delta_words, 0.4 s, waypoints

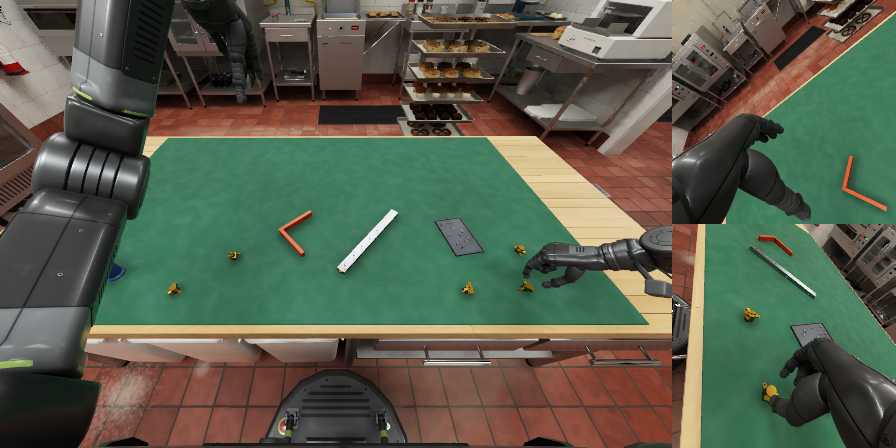R 526 539 274, -6 100 -7, -79 0 62, 15, tips 15 26 124, 16 68 125, 6 44 73, -10 40 65, -21 39 59. L -164 147 480, 0 100 0, 0 0 -100, 96, tips 15 12 123, 21 -106 124, 4 -106 125, -13 -107 122, -28 -104 102. Base. Head 0 46. Camera 595, 0 76 65, 100 0 0

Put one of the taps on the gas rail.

R right 1 down 12 tipaway 0 open 3t500497500i500502500m500500501r500500500l500500500 L near 1 tipaway 0
